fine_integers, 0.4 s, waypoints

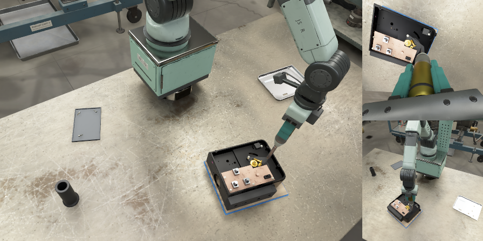R 501 45 230, 0 0 -100, -25 97 0, 33. Camera 662 -489 829, -46 40 -80, 57 82 8
50131,4469,22991,-4029,31149,-16,3325

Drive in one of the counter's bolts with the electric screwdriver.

50003,4501,22668,-4027,31100,45,2336
